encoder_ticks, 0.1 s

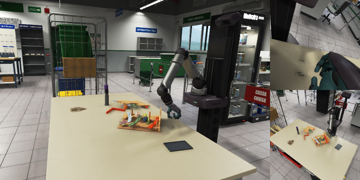R joints -13 47 10 90 14 69 -139, 431 186 72, 6 -10 -99, -89 44 -10, 4, tips 17 33 106, 18 61 108, 6 43 74, -10 40 66, -21 39 59. Torso joints 643. Base. Camera 1198 1263 573, -38 -90 -22, -92 38 3
1901,2578,2162,3071,2209,2829,461,4,17,33,106,18,61,108,6,43,74,-10,40,66,-21,39,59,643,0,0,2048

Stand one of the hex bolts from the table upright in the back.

1910,2640,2181,3032,2176,2874,364,4,17,33,107,18,61,108,6,43,74,-10,40,65,-21,40,59,643,0,0,2048
